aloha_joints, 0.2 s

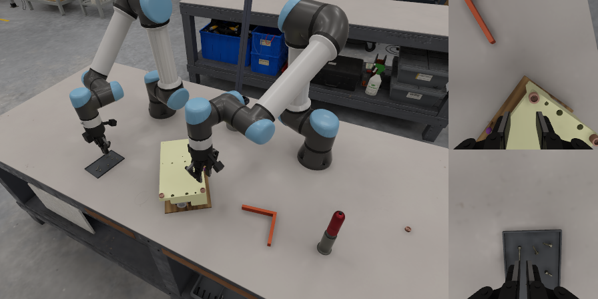R joints -20 3 133 136 90 -10, 474 -425 61, 0 1 -100, 17 98 1, 8. L joints 22 8 109 118 90 94, 480 102 164, 1 -1 -100, 95 -32 2, 34. Camera 1020 484 911, -63 -35 -69, -46 89 -2
[0.391, 0.139, 1.911, 2.061, 1.572, 1.638, 0.40, -0.344, 0.059, 2.328, 2.378, 1.566, -0.169, 0.09]

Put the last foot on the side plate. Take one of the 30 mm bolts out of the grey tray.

[0.334, 0.022, 2.025, 2.045, 1.576, 1.594, 0.40, -0.354, 0.098, 2.352, 2.444, 1.573, -0.167, 0.11]
